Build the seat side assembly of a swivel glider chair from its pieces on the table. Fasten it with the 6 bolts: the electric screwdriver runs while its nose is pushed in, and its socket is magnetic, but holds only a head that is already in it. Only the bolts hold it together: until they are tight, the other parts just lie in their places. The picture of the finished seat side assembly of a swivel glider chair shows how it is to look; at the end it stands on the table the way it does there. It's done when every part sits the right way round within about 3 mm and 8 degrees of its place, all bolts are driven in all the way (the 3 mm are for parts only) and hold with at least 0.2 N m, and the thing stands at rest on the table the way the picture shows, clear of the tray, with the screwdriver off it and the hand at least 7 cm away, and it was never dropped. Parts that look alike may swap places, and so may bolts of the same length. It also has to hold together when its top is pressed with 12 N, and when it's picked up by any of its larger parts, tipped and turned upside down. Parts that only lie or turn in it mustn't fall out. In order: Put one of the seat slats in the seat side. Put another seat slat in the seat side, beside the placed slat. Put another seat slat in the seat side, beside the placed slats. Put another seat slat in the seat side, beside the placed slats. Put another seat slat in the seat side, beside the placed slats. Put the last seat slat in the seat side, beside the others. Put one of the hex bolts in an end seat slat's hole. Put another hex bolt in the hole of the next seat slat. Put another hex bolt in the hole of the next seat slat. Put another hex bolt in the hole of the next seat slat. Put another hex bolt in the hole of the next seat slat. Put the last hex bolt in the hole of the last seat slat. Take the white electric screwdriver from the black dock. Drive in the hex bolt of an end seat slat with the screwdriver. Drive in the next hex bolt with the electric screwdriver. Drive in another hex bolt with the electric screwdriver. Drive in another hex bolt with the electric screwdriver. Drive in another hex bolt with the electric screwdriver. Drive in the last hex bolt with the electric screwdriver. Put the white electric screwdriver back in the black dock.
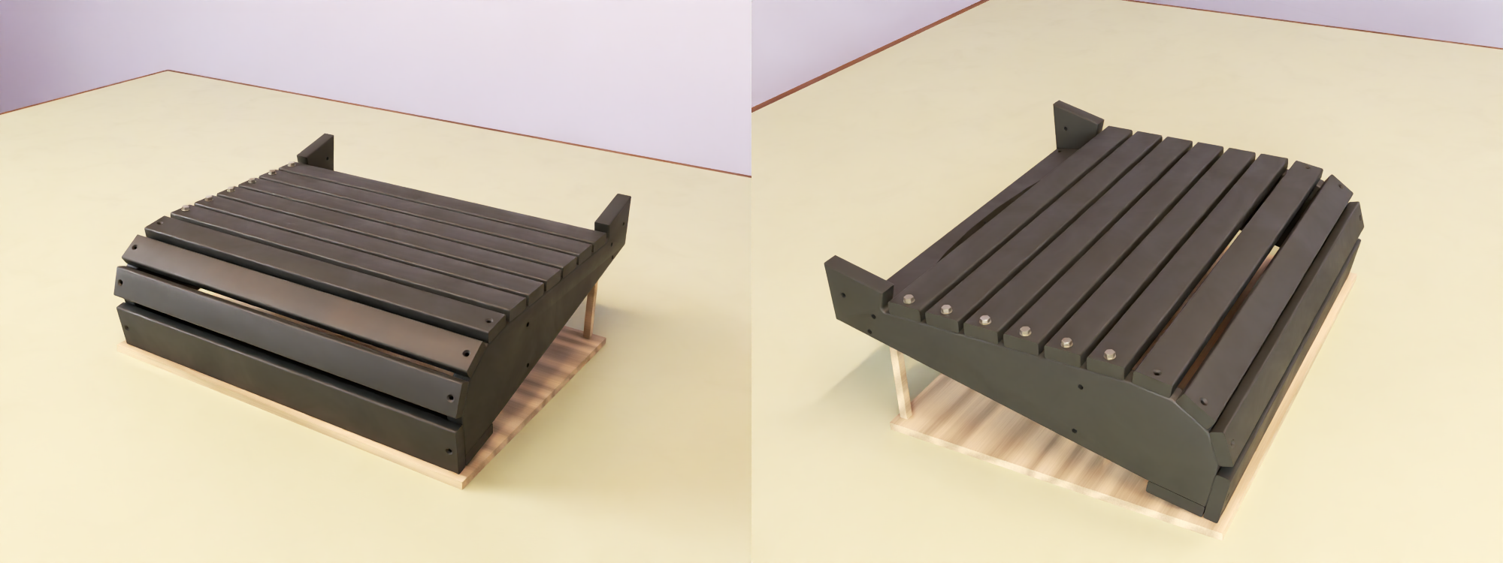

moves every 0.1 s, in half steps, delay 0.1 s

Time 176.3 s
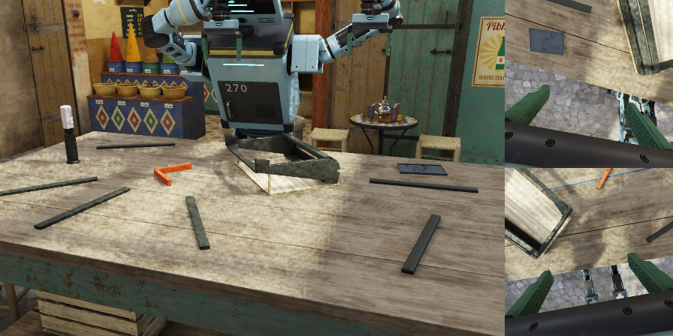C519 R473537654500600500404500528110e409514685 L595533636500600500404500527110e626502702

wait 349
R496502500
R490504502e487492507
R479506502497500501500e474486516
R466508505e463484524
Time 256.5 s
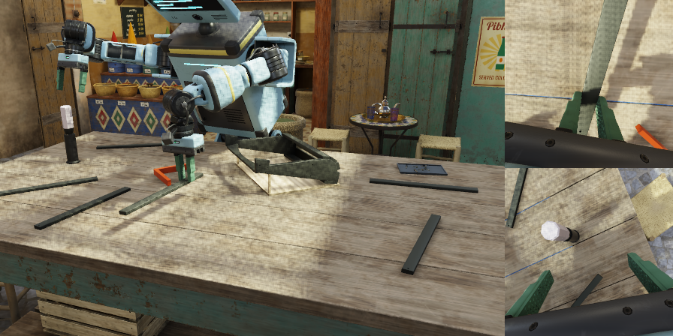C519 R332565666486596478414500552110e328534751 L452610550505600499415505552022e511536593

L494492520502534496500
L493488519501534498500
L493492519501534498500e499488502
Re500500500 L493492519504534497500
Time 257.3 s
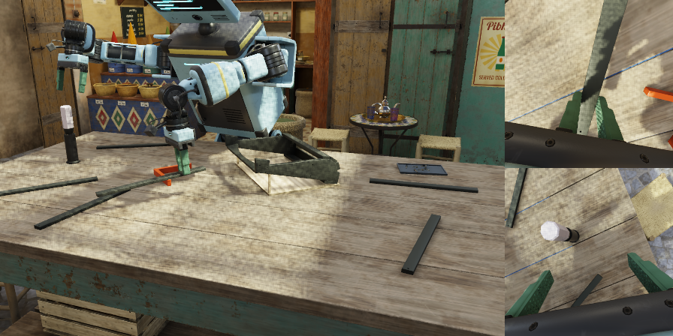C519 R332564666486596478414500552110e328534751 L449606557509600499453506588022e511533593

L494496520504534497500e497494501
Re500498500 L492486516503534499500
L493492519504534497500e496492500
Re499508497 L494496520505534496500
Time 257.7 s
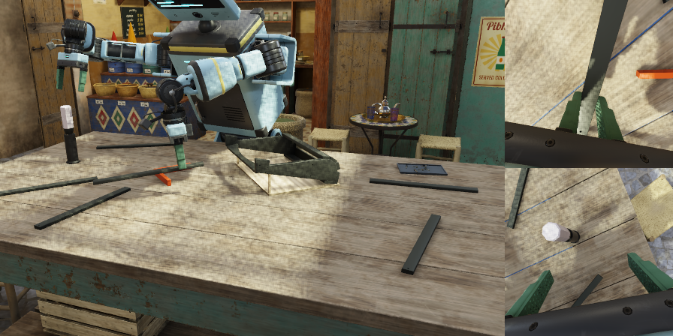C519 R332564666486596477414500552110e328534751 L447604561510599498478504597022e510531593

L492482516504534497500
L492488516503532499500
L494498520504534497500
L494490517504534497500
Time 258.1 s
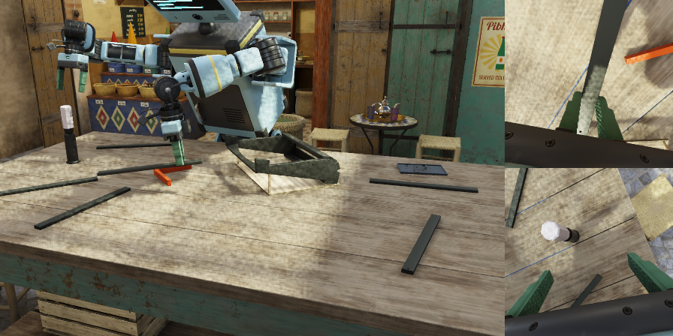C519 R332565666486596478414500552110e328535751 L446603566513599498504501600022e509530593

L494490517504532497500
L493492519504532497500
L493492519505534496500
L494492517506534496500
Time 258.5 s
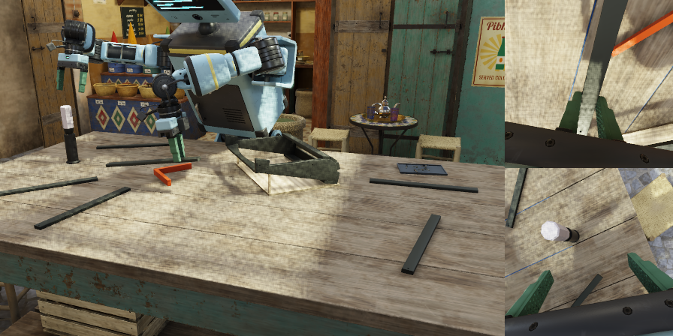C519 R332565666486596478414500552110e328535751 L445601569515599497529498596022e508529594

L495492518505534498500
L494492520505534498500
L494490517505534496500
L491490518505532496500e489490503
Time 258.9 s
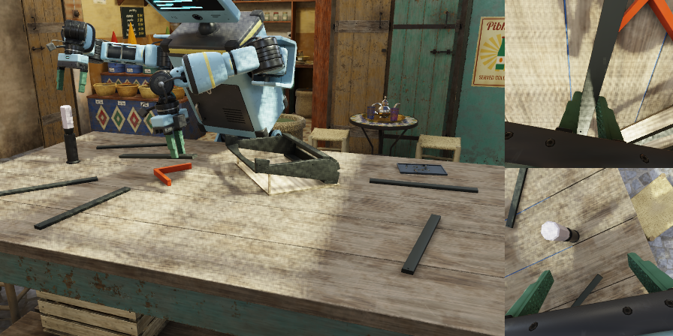C519 R332565666486596478414500552110e328535751 L444599573516599497553493584022e508529594

L491492518506532496500
L493492519506534496500
L494494520506534496500
L493490519505534498500
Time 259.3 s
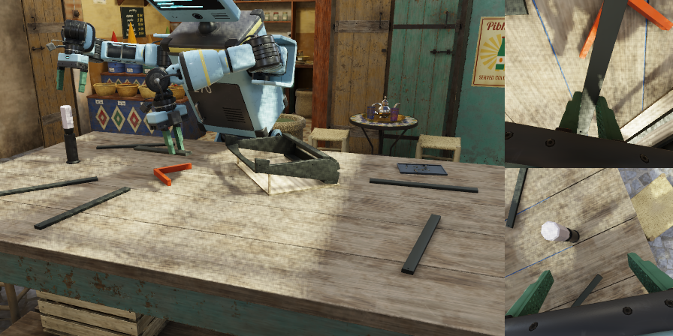C519 R332565666486596478414500552110e328534751 L442597577519598497573488567022e505528594

L493492519508534497500
L494490517508534497500
L495490518506532496500e491490504
L495490518506532496500
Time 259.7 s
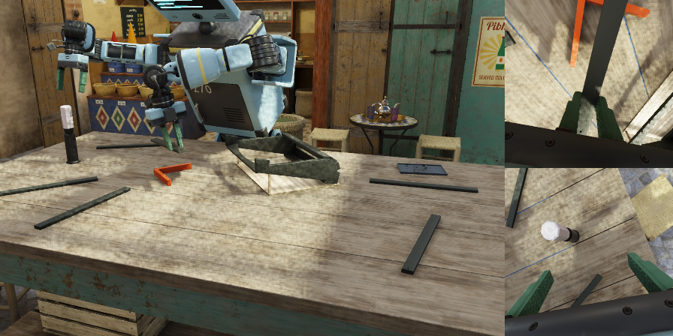C519 R332565666486596478414500552110e328534751 L440595581520598497588483545022e504527595

L494490520506532496500
L493488519506532496500
L494492517509534496500
L494492517509534496500
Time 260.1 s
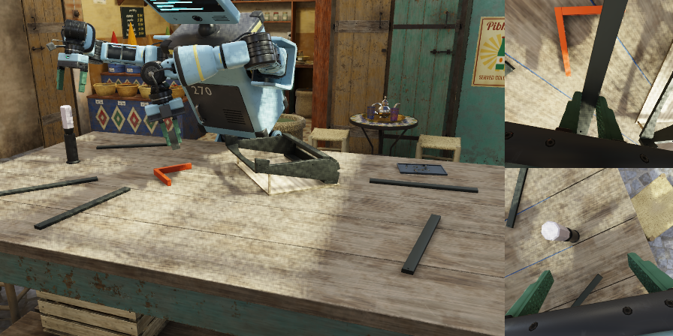C519 R332564666486596478414500552110e327535751 L439593585522597496596479521022e502526595

L494494517506532496500
L494494517506528496500e489492503
L494494515506524496500
L495494511505518498500
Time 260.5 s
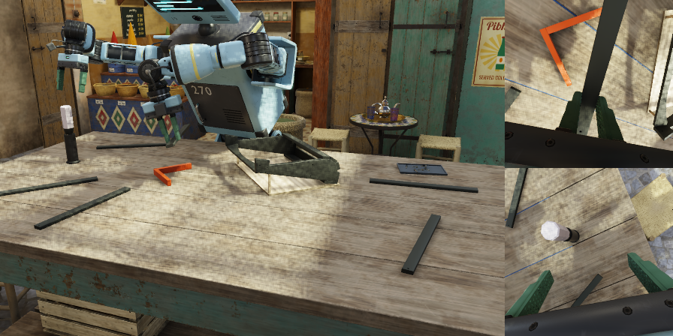C519 R332565666486596478414500552110e328535751 L438592589524597495597476496022e500525596

L496498507505514498500
L498496504503508499500
L499498502500504500500
hold
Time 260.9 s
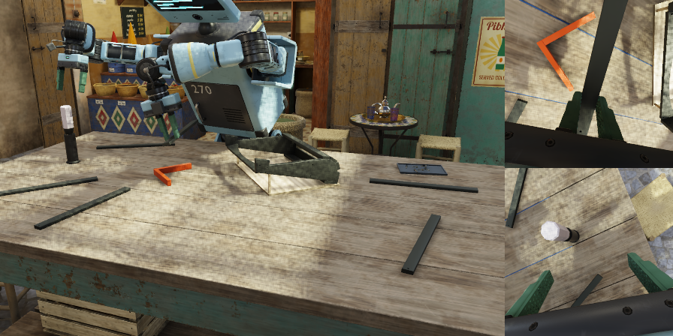C519 R332565666486596478414500552110e328535751 L437591591525597496596475484022e499525596

hold
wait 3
B500500501
B500504507
B499510519
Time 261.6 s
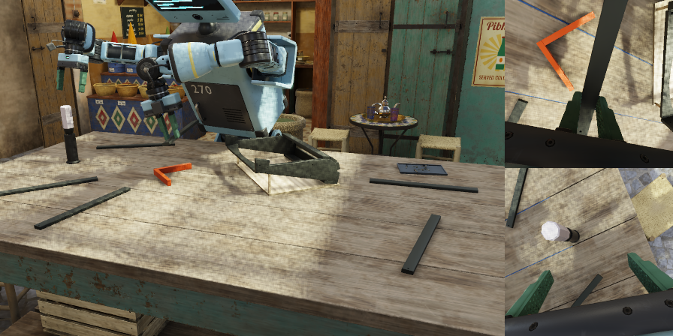C519 R332565666486596478414500552110e328535751 L437591591525597495595475484022e499525596

B498516534
B497522547
B496527556
B496530562
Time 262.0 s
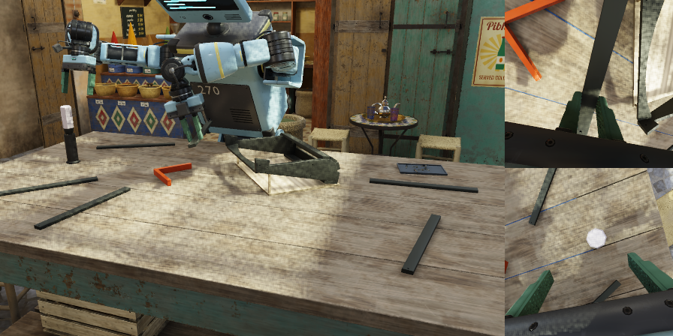C519 R347565647489596476409500541110e332535734 L460591584525597498597475495022e517525597

B496532568
B495533571
B495533569
B496531564
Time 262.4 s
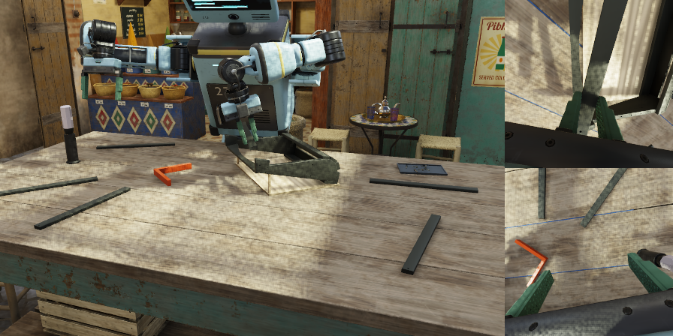C519 R375565620493597475403500524110e346535700 L498591579525597503596475513022e556525603

B496527557
B497522548
B498517537
B499511524
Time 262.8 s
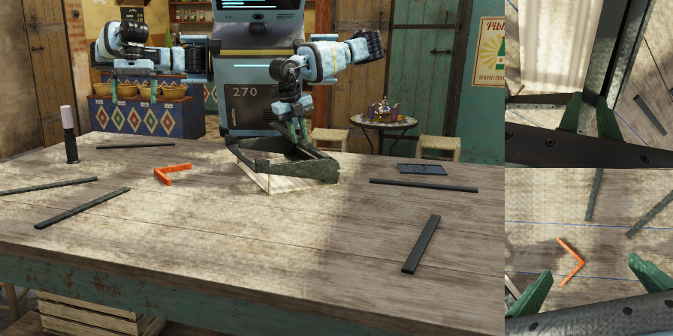C519 R409564599498597474400499505110e363535673 L537591582524597507592475531022e587525615

B499505511
L497500501501500498500
hold
hold
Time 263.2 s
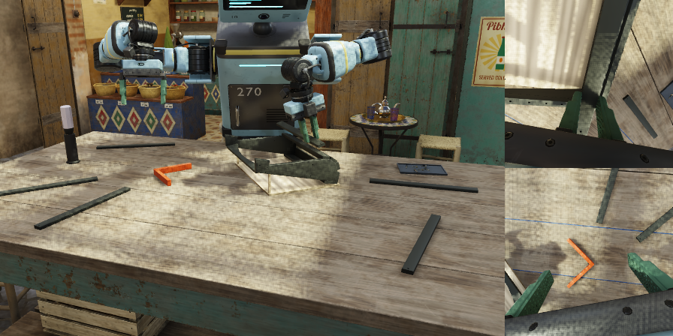C519 R415565596499596474400499502110e369535667 L543591584524597508591474534022e595525620

hold
hold
hold
hold
hold
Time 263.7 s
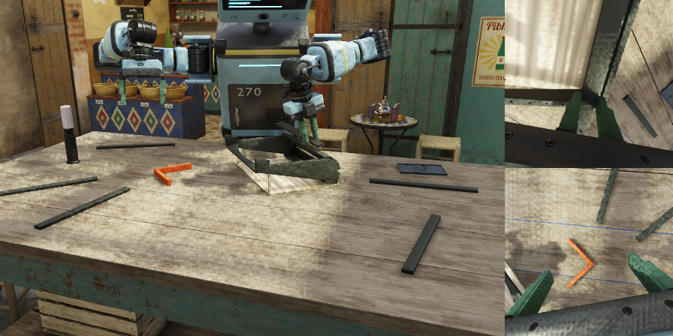C519 R415565596499596474400500502110e368535667 L543591584524597508591474534022e594525619

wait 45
L498504504
L496508507
L495512509
L495516511
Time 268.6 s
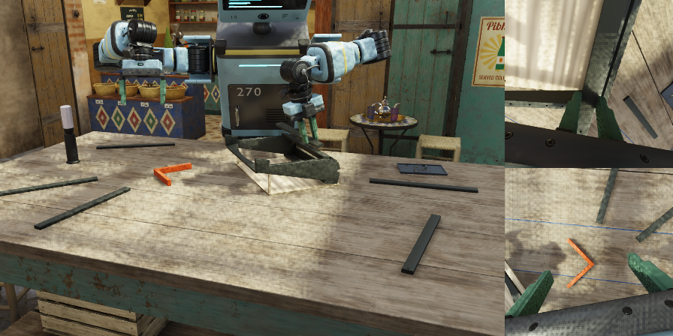C519 R415565596499596474400500502110e368535667 L543592584524597508591474534022e595525619

L495522511
L496526507
L496522503
L497516501
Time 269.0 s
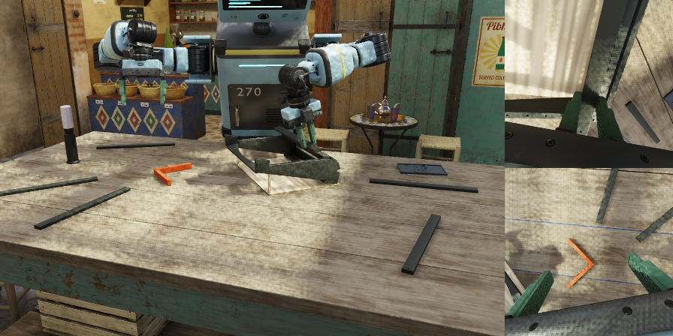C519 R415565596499596474400500502110e368535667 L542596586524597508591474534022e594528619

L499510502
L499508502
L500504500
hold
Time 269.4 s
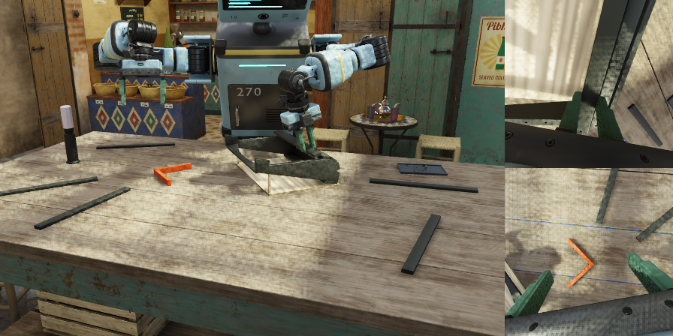C519 R415565596499596474400500502110e368535667 L542599587524597508591474534022e594529618

hold
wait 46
L498504499501502503500
L497508501
L498508499501500503500
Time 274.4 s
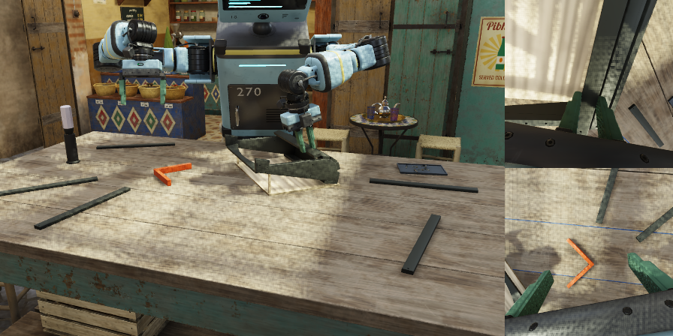C519 R415565596499596474400500502110e368535667 L541600586524597508591475533022e594530618

L498504499499500502514
L500502500499500502506
hold
hold
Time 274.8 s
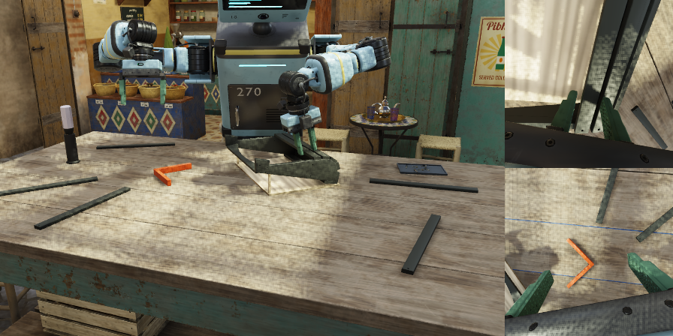C519 R415565596499596474400500502110e368535667 L541601586522597508591476533029e595531618

hold
L500498500
L500494500
L500486500
L499478502502500501516
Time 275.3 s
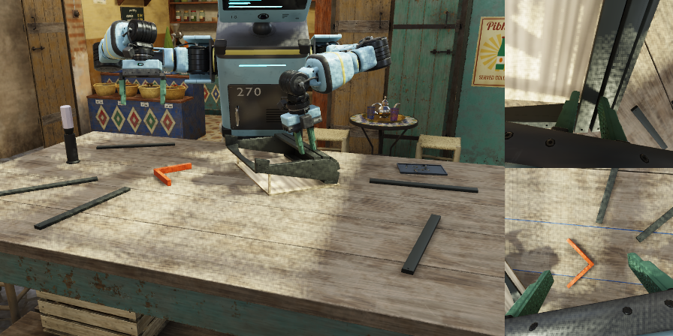C519 R415565596499596474400500502110e368535667 L541600586522597508591476533028e595530619

L496472503506500505500e503486504
Re500500500 L496470503511498510500
L496474503516496517500e513500505
Re501510498 L496482507522496523500
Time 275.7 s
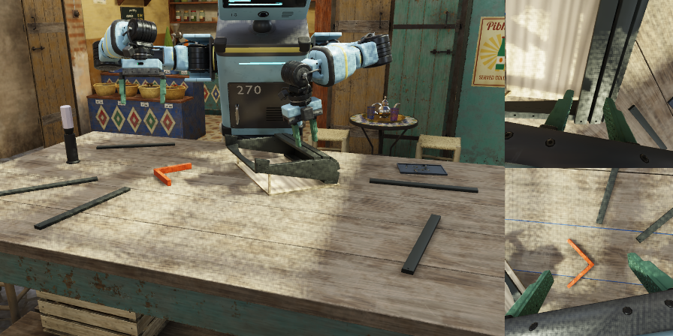C519 R415565596499597474400500502110e368534667 L541595587517598514592480533044e596528619

L494474504523496525500e518506505
Re501508498 L495490509526496524500
L493476505523496525500
L493482505520496522500
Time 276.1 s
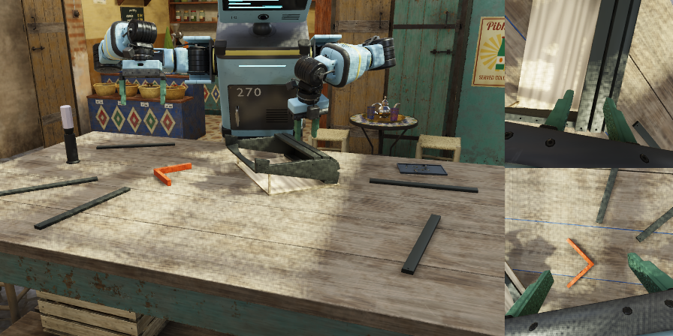C519 R415564596499596473400500502110e369535667 L539589588497595531594492533044e600531620

L497492505517498515500
L497490501510498512500
hold
L500498500502500501500
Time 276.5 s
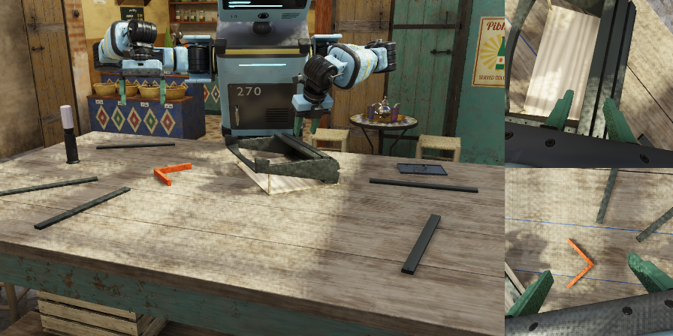C519 R415565596499596474400500502110e368535667 L539587589486590541594499534044e601533620

hold
hold
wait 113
R499502497 L502500501500498500500
R498506495502498501500 L502500501500496500500
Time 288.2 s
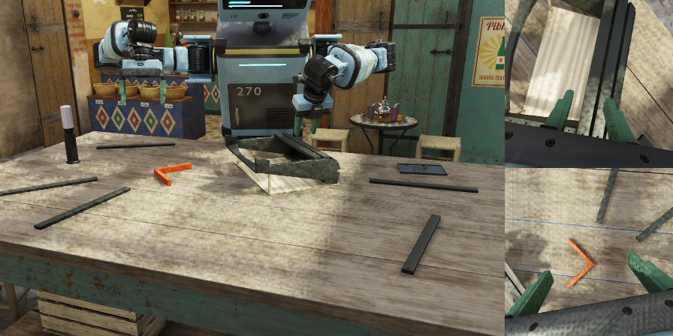C519 R415565596499596474400500502110e368535667 L539587589486590541594499534044e601533620

R496512491502494501460 L504500500499494497500
R491518482504490502460 L509498500498490495500
R488526471504484505460 L513496500497484492500
R483534462506480505460 L520494501498478490500
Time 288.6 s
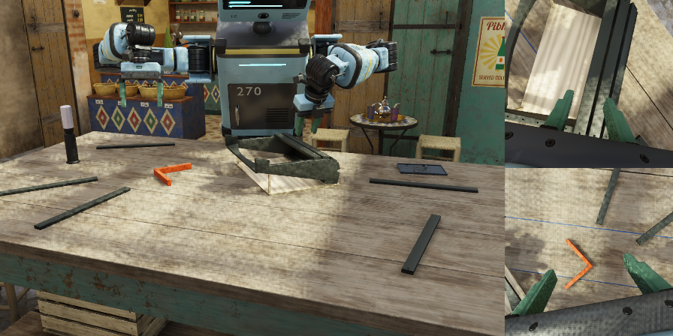C519 R414566594499597475400499499099e369535666 L539587589486590540593498537044e602533621

R481540454509476505461 L523492503497472487500
R477548448509474505500 L524490501496470487500
R475552444508470506500 L527490500496468487500
R474552446508470506500 L526492502498468486500
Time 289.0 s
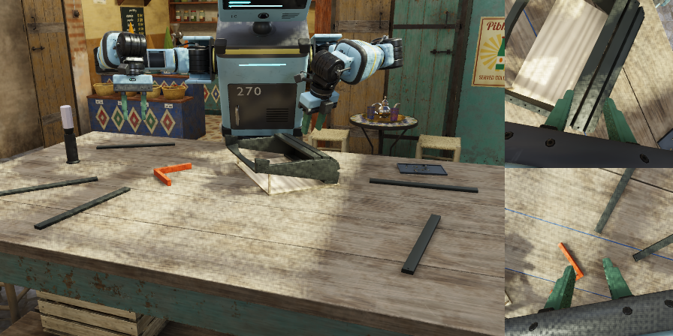C519 R409576584500598481402496479038e372538659 L544585589487593535582491556044e607530623

R475552447509470505500 L528490503497468487500
R472554445510470503500e530508455 L528490503495468488500e525480517
R471552442509470505500 L526490502495468488500
R471552442509468505500 L526490502497468489500
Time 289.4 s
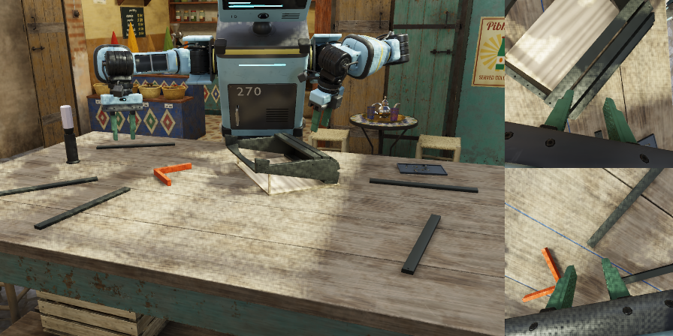C519 R403588572500599489410496457038e378541650 L550583590488595529564485575044e613527627

R476550445508470502500 L524490501497468489500
R480546452506476501500 L526492502497468489500
R482538460505480503500 L526492502496466491500e521484520
R485530468505482503500 L526492502496466491500
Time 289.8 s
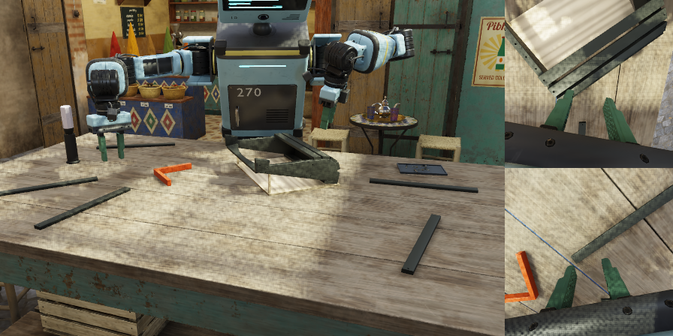C519 R398599560500600496422498438038e388544638 L556581590490597523542483589044e618524631

R490522475504486502500 L526490502496466491500
R497512485 L526490502495466493500
R499506493500496500500 L526490502495466493500
L526490502495468493500
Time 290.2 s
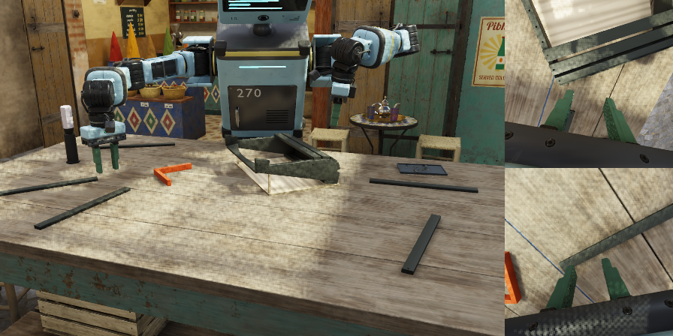C519 R396604555500600500428499430038e397547631 L562579591490598516515485598044e623522635

L526490502495466493500e519486521
L526490502496466494500
L527492500496466495500
L527492500494466495500
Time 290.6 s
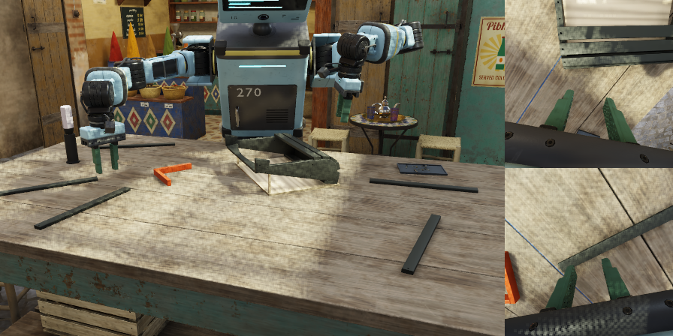C519 R396604554500600500429499429038e397546631 L567576591492599510489489599044e627519640

R500500500 L527490500493466496500
L526490502495466497500
L526490502495466497500e518490523
L525490504495466497500
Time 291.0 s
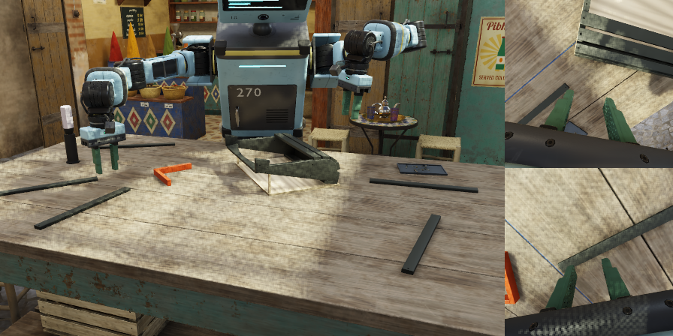C519 R396604554500600500429499429038e397547631 L573574591493600503463494593044e631519645

L528490503494464499500
L528492503494466499500
L528492503494466499500
L528492503494466499500
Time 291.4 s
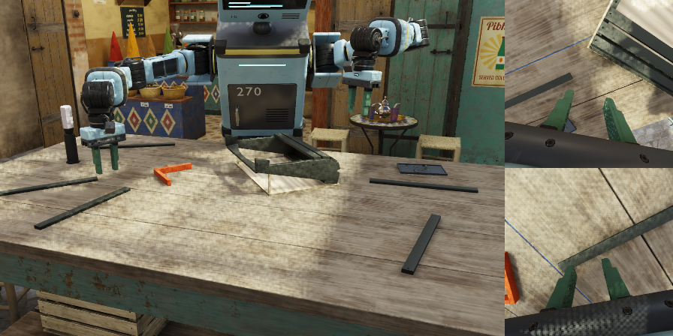C519 R396605554500600500429500429038e398546631 L579573592494600498442498581044e636518650

L526490502493466501500
L524490501493466501500
L524490501493466501500e515512519
L527490500493468501500
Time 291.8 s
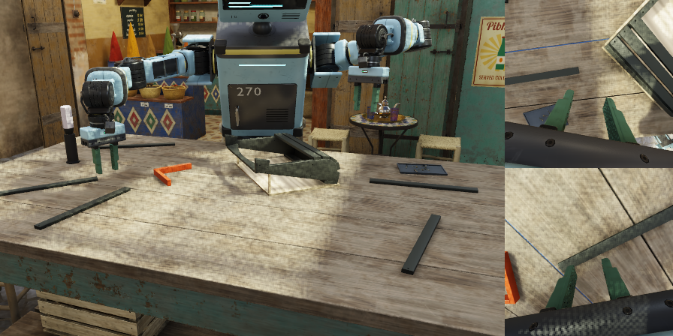C519 R396604554500600500429499429038e398546631 L585570593496599490421503561044e639519655

L527490500494466504500
L526488502494466504500
L525490504492466503500e516516522
L526492502491466504500
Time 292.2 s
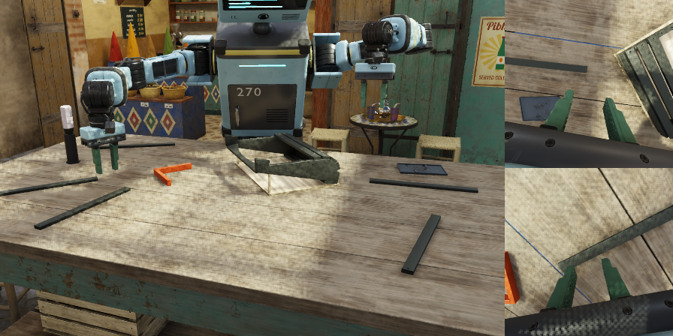C519 R396604554500600500429499429038e398546631 L591568593497599484408504538044e643521660

L526492502493468505500
R500500500 L524490501493470505500
L520492501494474504500
L515494501496480503500
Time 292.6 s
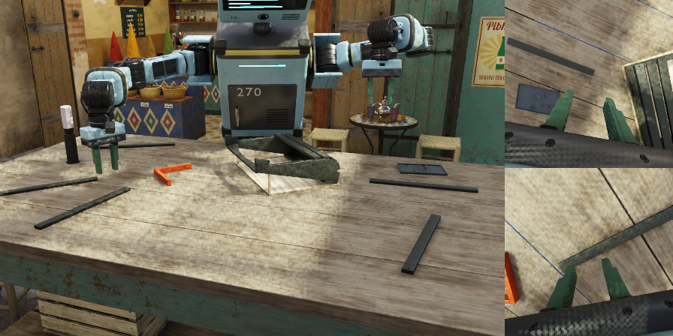C519 R396604554500600500429499429038e398546631 L596566593498598478401502517044e646524665

L511496501496486503500
L508498502497490501500
hold
L500500500500498500500
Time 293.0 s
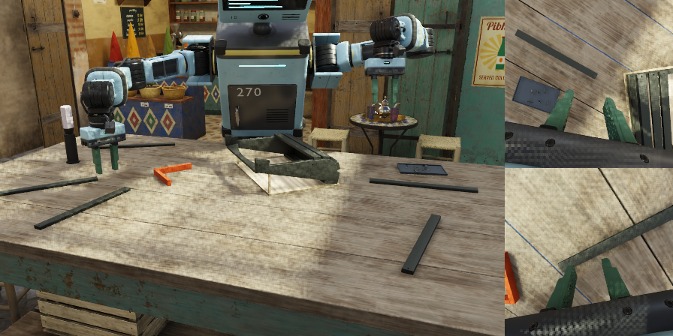C519 R396605554500600500429499429038e398546631 L599565594500597474400500502044e647525667

hold
hold
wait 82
R500500500500498500500
R502500501500496500500
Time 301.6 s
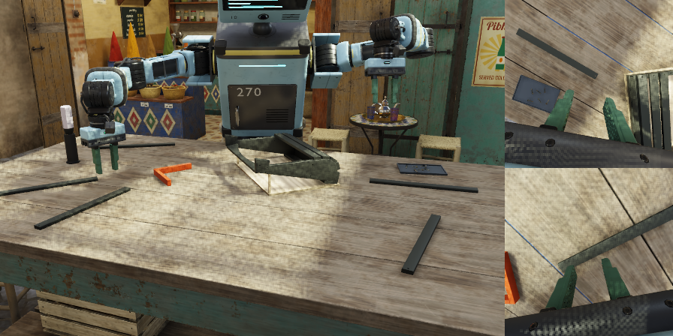C519 R396605554500600500429499429038e398546631 L599565594500597474400500501044e647525667

R501498503500490500500
R501498503500484500500
R501498503500478500500
R503500504500474500500
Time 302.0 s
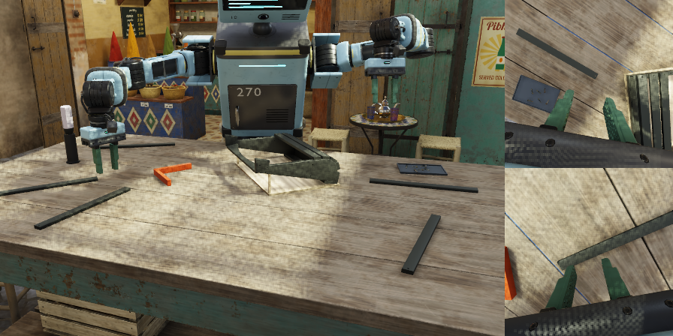C519 R396604555500600500435499424038e397546631 L599565594500597474400500501044e647525667

R503498504500470500500
R503496504500468500500
R502496505500466500500
R500498504500466500500
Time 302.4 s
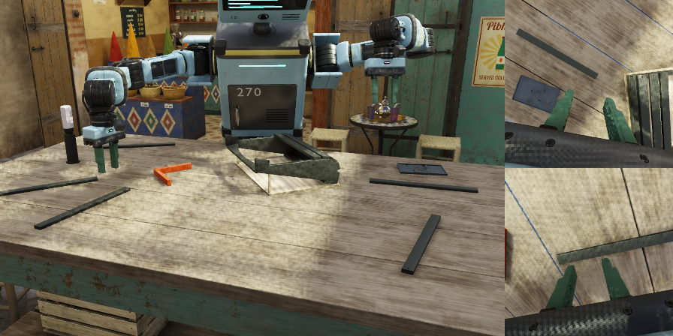C519 R396604555500600500453500412038e396546632 L599565594500597474400500501044e647525667

R500498504500466500500e494492504
R503496504500466500500
R501496503500466500500
R500496504500466500500
